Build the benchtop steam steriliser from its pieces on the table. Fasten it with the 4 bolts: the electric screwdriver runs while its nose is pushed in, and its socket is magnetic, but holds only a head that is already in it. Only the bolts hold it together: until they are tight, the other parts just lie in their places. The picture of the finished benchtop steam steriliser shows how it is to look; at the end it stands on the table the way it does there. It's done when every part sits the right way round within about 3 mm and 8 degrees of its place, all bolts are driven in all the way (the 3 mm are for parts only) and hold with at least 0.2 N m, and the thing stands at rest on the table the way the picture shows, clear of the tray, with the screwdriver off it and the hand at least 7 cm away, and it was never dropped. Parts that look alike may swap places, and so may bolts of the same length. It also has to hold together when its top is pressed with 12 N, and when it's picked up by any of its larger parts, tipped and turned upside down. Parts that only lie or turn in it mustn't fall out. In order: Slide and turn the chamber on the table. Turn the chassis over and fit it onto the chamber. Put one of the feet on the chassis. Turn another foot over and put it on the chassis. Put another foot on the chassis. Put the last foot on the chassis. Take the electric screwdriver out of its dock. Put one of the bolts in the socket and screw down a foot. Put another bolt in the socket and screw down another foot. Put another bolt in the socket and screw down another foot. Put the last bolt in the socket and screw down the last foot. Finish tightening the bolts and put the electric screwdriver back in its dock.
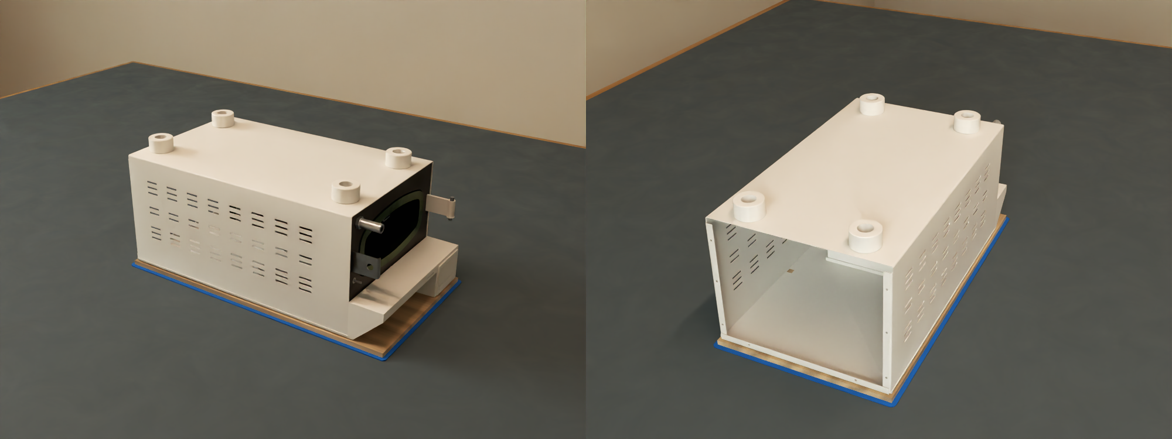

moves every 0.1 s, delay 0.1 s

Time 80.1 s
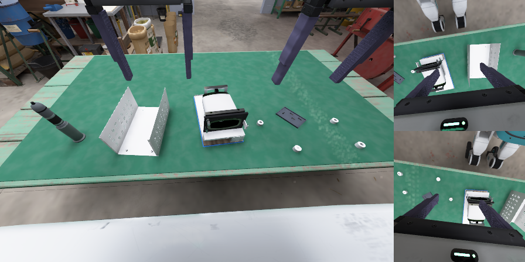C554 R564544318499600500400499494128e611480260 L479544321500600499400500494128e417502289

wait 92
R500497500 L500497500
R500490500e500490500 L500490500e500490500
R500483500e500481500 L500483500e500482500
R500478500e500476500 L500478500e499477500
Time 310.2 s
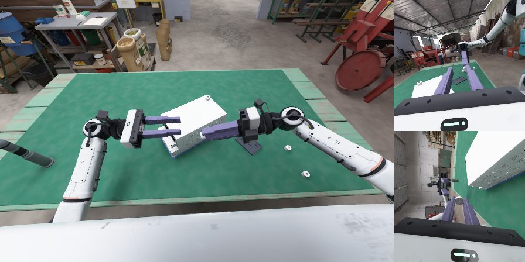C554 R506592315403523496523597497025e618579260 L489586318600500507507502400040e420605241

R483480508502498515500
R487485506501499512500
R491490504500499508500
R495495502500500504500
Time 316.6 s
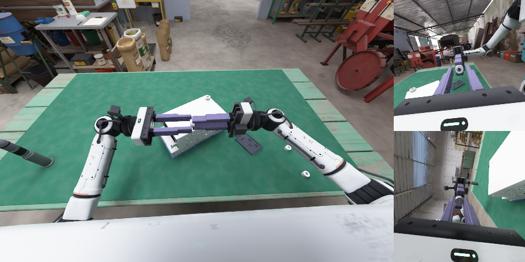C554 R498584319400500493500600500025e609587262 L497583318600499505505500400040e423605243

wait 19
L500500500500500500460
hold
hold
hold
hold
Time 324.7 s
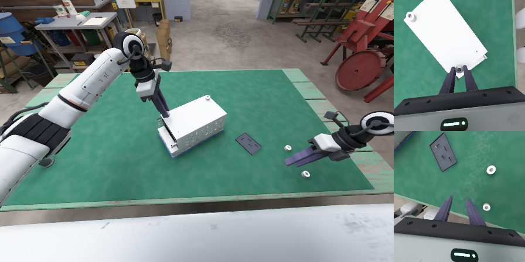C554 R604630300475597498597525504044e640530238 L468604349514599500504499400024e416559291

R542515491501500483500 L492503509500500512500
R538513493501500485500 L494501506500500508500
R528509495501500489500 L497501502
R519506496500500493500
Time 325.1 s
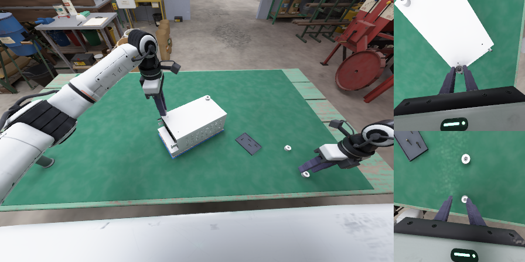C554 R620636297497600499600503504044e640527238 L465605351501600499504499400024e420555294

R509503498500500496500 L500500500
hold
R500500500
hold
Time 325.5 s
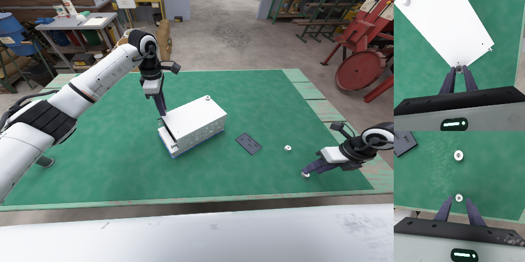C554 R622637297500600499600500504044e640527238 L465605351501600499504499400024e420555294

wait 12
L502503501
L506507502
L509510501
L508510500
L505509500
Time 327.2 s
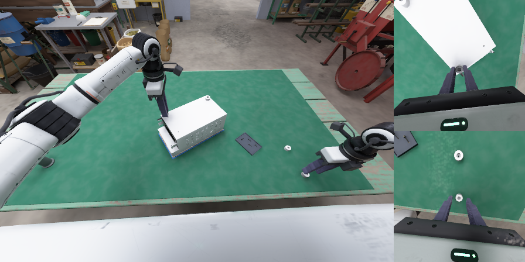C554 R622637297500600499600500504044e640527238 L468609352501600499504499400024e422556294

L502507500
L500505500
L499504500
hold
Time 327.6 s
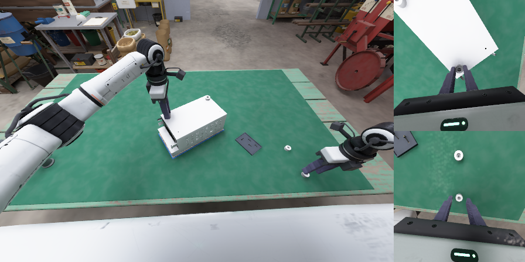C554 R622637297500600499600500504044e640527238 L469611352501600499504499400024e422557294

hold
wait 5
L500502500500500501515
L500502500500500501512
hold
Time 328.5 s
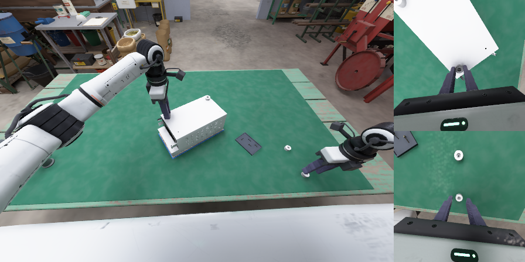C554 R622637297500600499600500504044e640527238 L469611352500600500504500400024e423557294

hold
hold
hold
hold
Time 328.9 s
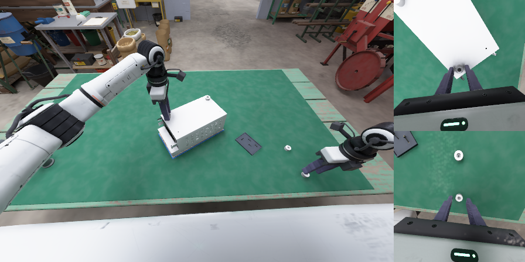C554 R622637297500600499600500504044e640527238 L469612352500600500504500400036e423557294

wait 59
R500502500
R500508499
R500513498
R500515499
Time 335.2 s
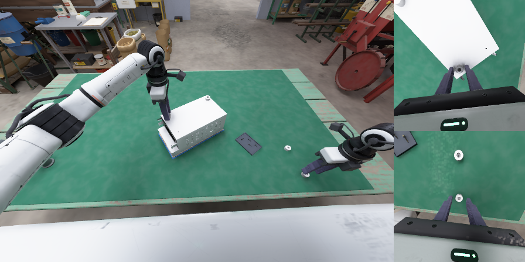C554 R622639297500600499600500504044e640529238 L469612352500600500504500400036e423557294

R499514499
R500511500
R500508500
R500504500
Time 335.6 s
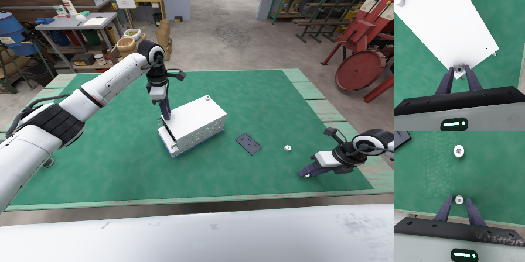C554 R622645296500600499600500504044e640533238 L469612352500600500504500400036e423557294

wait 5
R500500500500500500460
R500500500500500500460
R500500500500500500460
hold
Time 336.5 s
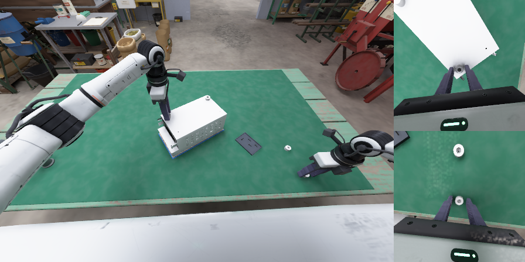C554 R622645296500600499600500504035e640534238 L469612352500600500504500400036e423557294

R500500500500500500475
hold
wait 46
R499498500 L499498500
R498489501 L499490500
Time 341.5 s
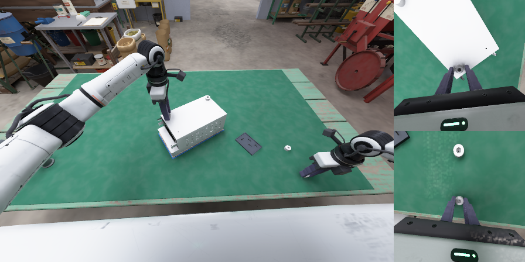C554 R622645296500600499600500504024e640533238 L468612352500600500504500400036e422557294

R494480502500499500500 L495483499
R481478505500495500500 L481484495e480490497
R466481507499492500500 L466489492
R459483509499491500500 L458494490
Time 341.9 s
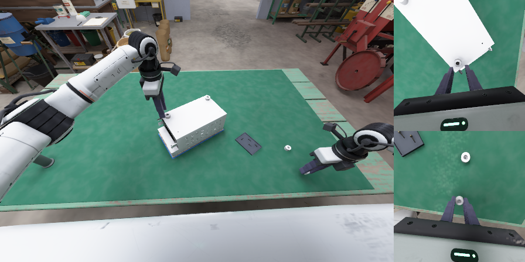C554 R613636298500600499599500511024e640532239 L460605350500600500504500400036e415553292

R457484510500490500500 L457497488e462494484
R455485511500489500500 L455497488
R455486512500489500500 L453496489e465492480
R455488513500489500500 L453497490
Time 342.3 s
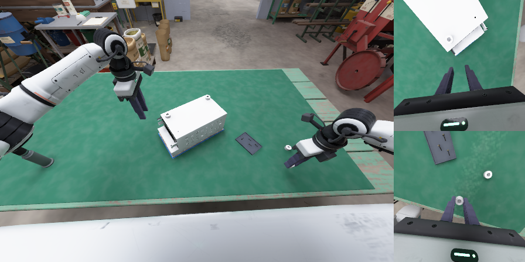C554 R594629303501600499596500527024e638549244 L440603345500600500504500400036e398551284

R454490513500488500500 L454497491
R453490513500487500500 L455497491
R452488512500487500500 L455496490
R452488511500487500500 L456496489
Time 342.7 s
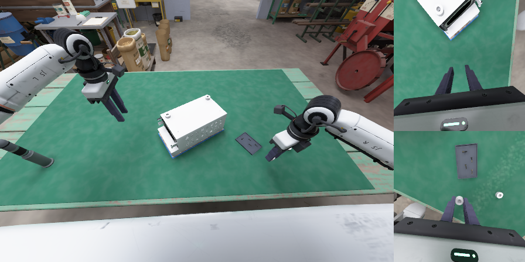C554 R573624308501600499589500545024e627566258 L420601340501600500504500400036e387548275

R452489512500487501500e472510540 L457497488
R453489512499487501500e475495543 L459497489
R453488512500488501500e475487544 L463497491
R453488513500488501500e473483542 L472498493
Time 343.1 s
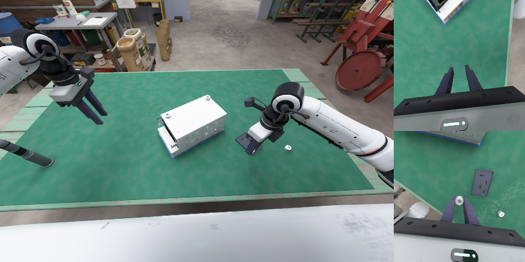C554 R552618314501600499578500562024e615567277 L402600336501600500504500400036e379546265

R453488513500487501500e470481539 L481498495
R454489512500487501500e468481535 L491499498
R455490511500488501500e466484531
R454489511501487501500
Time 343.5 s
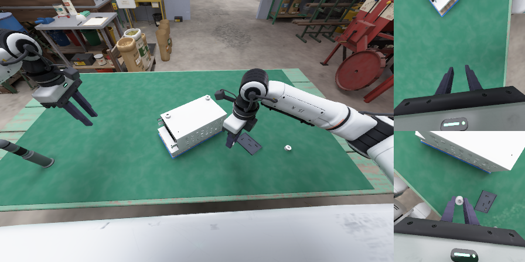C554 R532614319501600499565500576024e600559293 L397600334501600500504500400036e377546263

R453488511501487501500e461483526 L500500500
R453488512500487500500
R454488512500487500500
R453490512501487501500 L500500500
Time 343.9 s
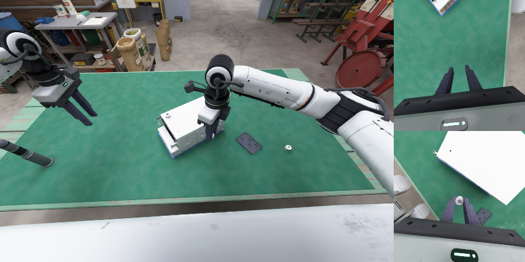C554 R511608324502600499548500588024e581553303 L397599334500600500504500400036e378546263

R454492513501486501500
R456495512500486501500
R461498510501486501500
R470500508501489501500
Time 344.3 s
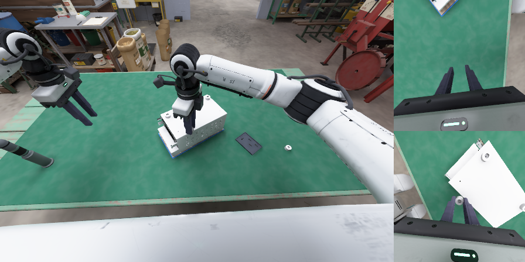C554 R492606329501600499528501596024e562549306 L397599334500600500504500400036e378546263

R480501506501492501500
R490501503
hold
hold
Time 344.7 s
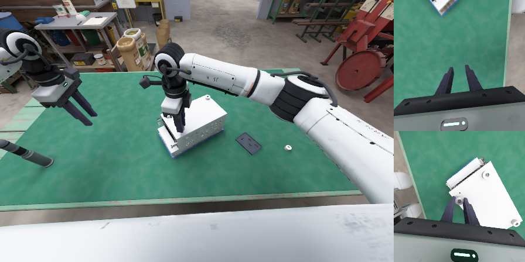C554 R486606330501600500521500598024e556548306 L397599334500600500504500400036e377546263

R500500500
hold
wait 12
R498502500
R493506501
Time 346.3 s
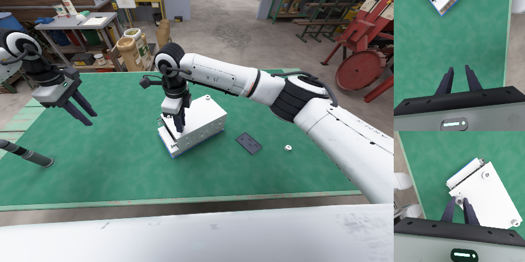C554 R486606330500600500521500598024e556548306 L397599334500600500504500400036e377546263

R490509502
R491509502
R494508502
R497506501500500500500
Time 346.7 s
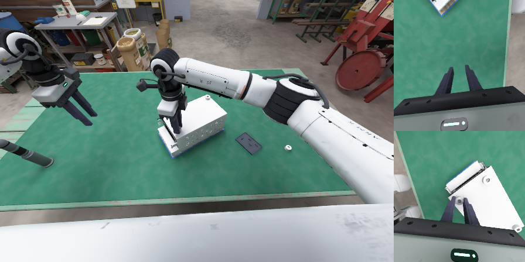C554 R482610331501600500521500598024e552549305 L397599334500600500504500400036e377546263

R499505500
R500504500
hold
R500501500
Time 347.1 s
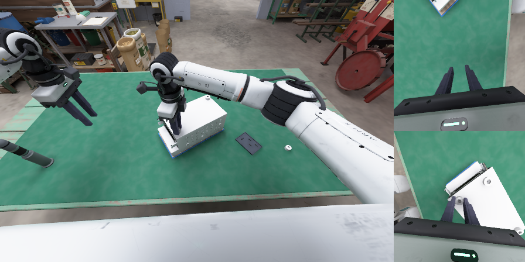C554 R482612331501600500521500598024e551550305 L397599334500600500504500400036e377546263

hold
R500501500
hold
hold
hold
R500501500500500500515
R500501500500500500512
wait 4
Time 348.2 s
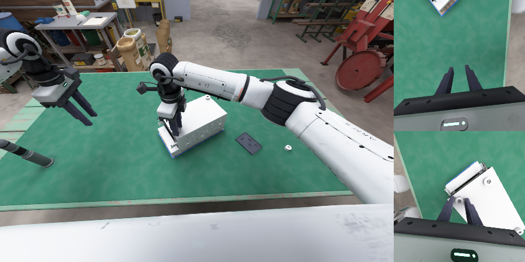C554 R482612331501600500521500598036e551550305 L397599334500600500504500400036e377546263

hold
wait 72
R502493500
R504482499500501500500
R517482499500505500500
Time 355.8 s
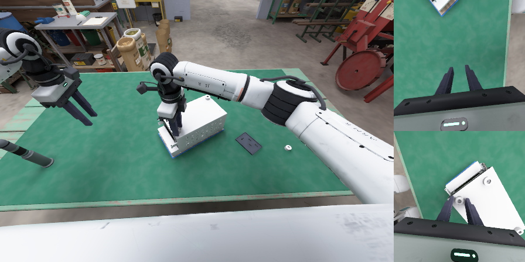C554 R482609331501600500521500598036e553548306 L397599334500600500504500400036e377546263

R536490499500510500500
R547495499499513500500
R550498499499514500500
R551502499499514500500
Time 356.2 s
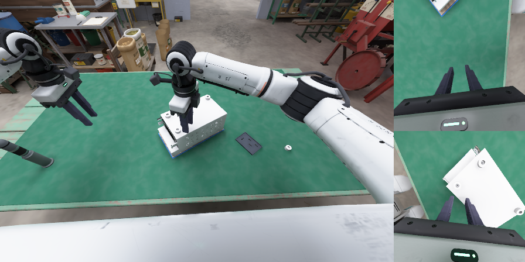C554 R498605331500600500536500593036e571549306 L397599334501600500504500400036e377546263

R551506499499514499500
R550510500500514499500
R549512500500514500500
R549513500499514500500
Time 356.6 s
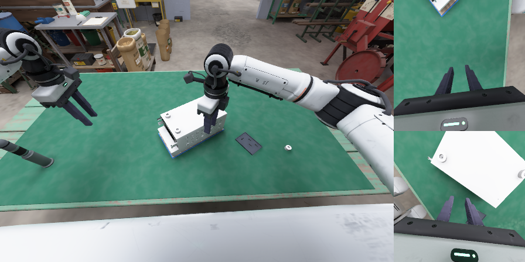C554 R521608331500600500556500583036e591551300 L397599334501600500504500400036e377546263

R548515500499513499508
R547515499500513499500
R548513498500514500500
R548512498500514500500
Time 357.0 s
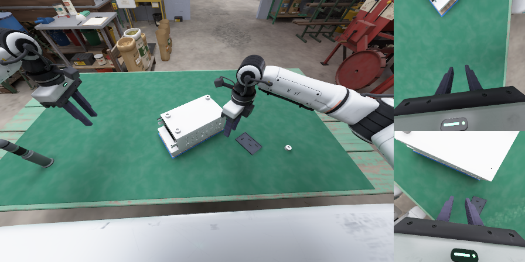C554 R542614330500600500572500569036e608553290 L397599334501600500504500400036e377546263

R548513498499513499500
R548514499499513500500
R548515499500514500500
R549516499500514500500
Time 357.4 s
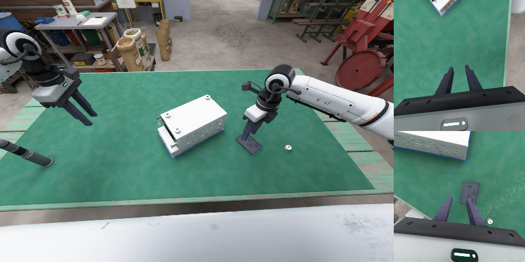C554 R563620330500600499585501553044e621553278 L397599334501600500504500400036e377546263

R549515499500513499500
R548515500500513499500
R547514500500514500500
R548515500500514500500
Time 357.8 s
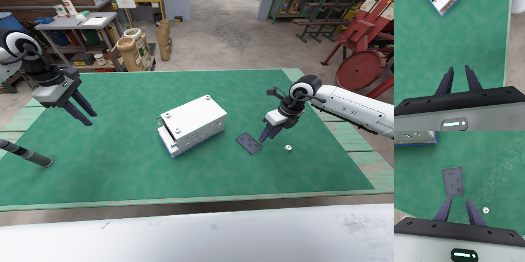C554 R585627330500600498594500534044e628551268 L397599334501600500504500400036e377546263

R549515500500513500500
R547515500500513500500
R544514500501512499500
R536510500501509499500
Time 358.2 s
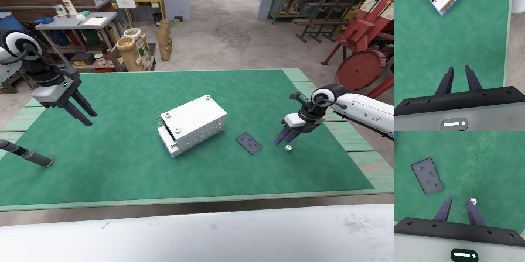C554 R606634330499600498599501513044e632550261 L397599334501600500504500400036e377546263

R525506500500507499500
R513503500500504500500
R504501500
hold
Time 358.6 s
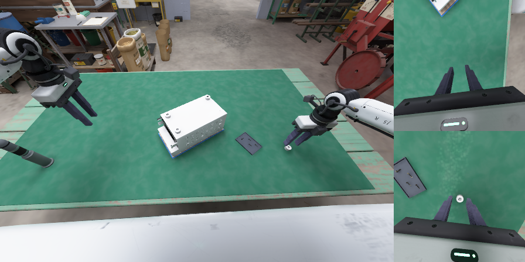C554 R615636330499600499600501505044e633549260 L397599334500600500504500400036e377546263

R500500500500500499500
hold
hold
hold
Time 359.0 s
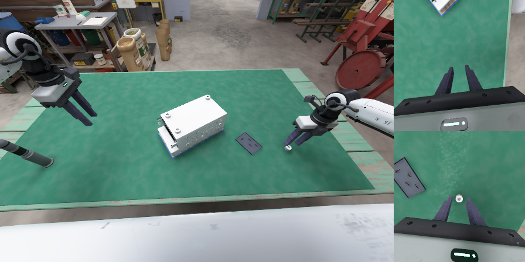C554 R615636330500600499600500505044e633549260 L397599334500600500504500400036e377546263

hold
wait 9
R500505499
R500511498
R500514498
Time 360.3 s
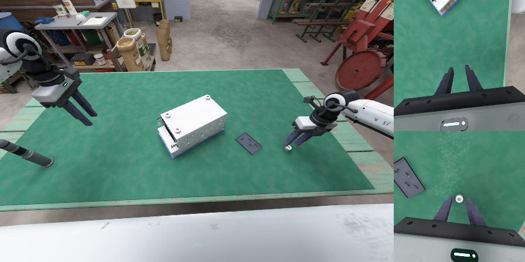C554 R615639330500600499600500505044e633550260 L397599334500600500504500400036e377546263

R500514499
R500513499
R500510499
R500505500
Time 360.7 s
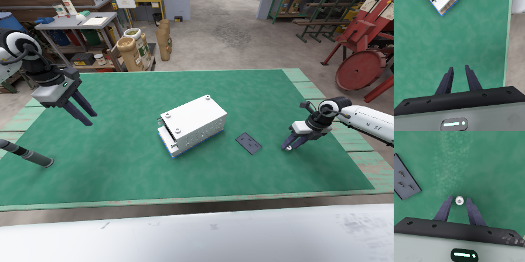C554 R615644329500600499600500505044e632552261 L397599334500600500504500400036e377546263

R500502500
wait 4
R500500500500500500460
R500500500500500500460
R500500500500500500460
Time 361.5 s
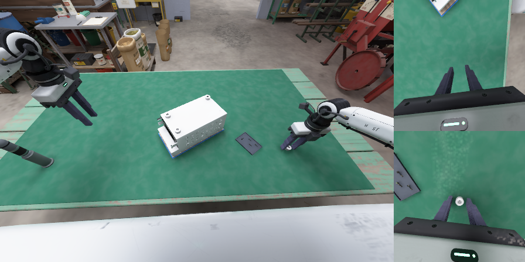C554 R615645329500600499600500505044e632552261 L397599334500600500504500400036e377546263

hold
R500500500500500500471
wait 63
R500499500 L499500500
R499490500 L491497496500501500500
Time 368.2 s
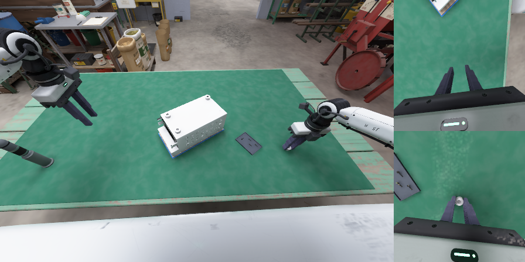C554 R615645329500600499600500505024e632552261 L397599334500600500504500400036e377546263

R496481501500499500500 L480494492500503500500
R484477505500494500500 L468491489500506499500
R471478511500489500500 L459490486500508500500
R464479515500486500500 L455491484500509500500
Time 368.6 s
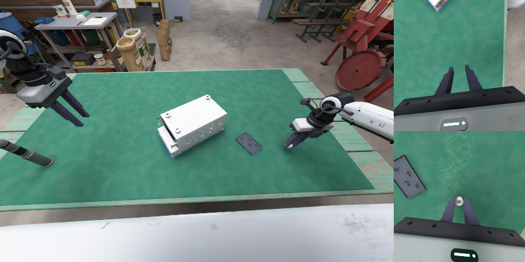C554 R608636332500600499599500514024e631551262 L384596329501600500496500400036e373543257

R463479516500485500500 L454492484500509500512
R462479515500485500500 L454493484500509500500
R461480515499485500500 L454493483500510500500
R460481515499484500500 L454494481500510501500
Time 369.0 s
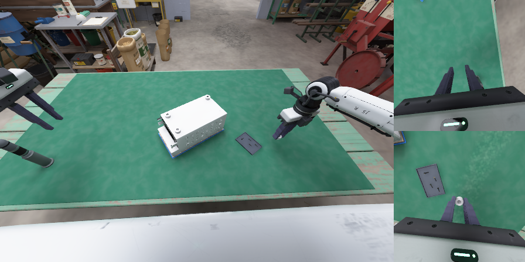C554 R593627338500600499594500534024e625552272 L366593323501600500483500401037e370540249

R460481515500484501500e482497525 L455495480500510501500
R461480515500485501500 L455495481500510500500
R460480516500485500500 L454494483500510500500
R460480516500485500500 L455496484500510501500
